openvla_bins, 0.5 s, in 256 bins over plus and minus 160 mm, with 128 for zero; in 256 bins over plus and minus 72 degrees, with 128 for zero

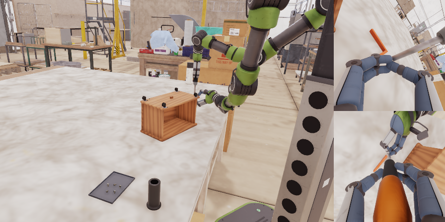R 182 -225 1518, -7 98 21, -7 20 -98, 18, tips 0 -18 145, 12 19 146, -12 16 146. L 179 -81 1552, -81 5 58, 24 -87 43, 0, tips 0 3 129, 12 -3 131, -12 -4 131. Base. Camera 565, 4 -93 -35

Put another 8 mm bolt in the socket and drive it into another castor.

128 128 128 128 128 128 8 128 128 128 128 128 128 128 128 128 128 138 130 128 128 128 1 128 130 128 128 126 128 128 127 129 128 128 128
